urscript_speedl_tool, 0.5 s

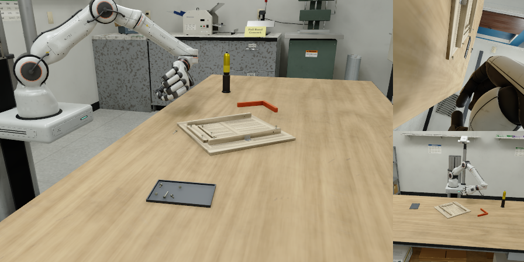R -157 330 1299, -76 46 -46, 51 -1 -86, 0, tips 24 52 155, 26 82 156, 9 62 106, -14 57 94, -30 55 85. Base. Camera 1167, 0 34 94, 100 1 0

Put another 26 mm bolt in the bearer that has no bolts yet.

speedl(in_tool([0.007, 0.039, 0.002, 0.31, 0.33, 0.37]), a=5)
rq_move(255)
set_thumb([0.000, 0.000, 0.000])
set_index([0.000, 0.000, 0.000])
set_middle([0.000, 0.000, 0.000])
set_ring([0.000, 0.000, 0.000])
set_little([0.000, 0.000, 0.000])
set_base([0.000, 0.000, 0.000])
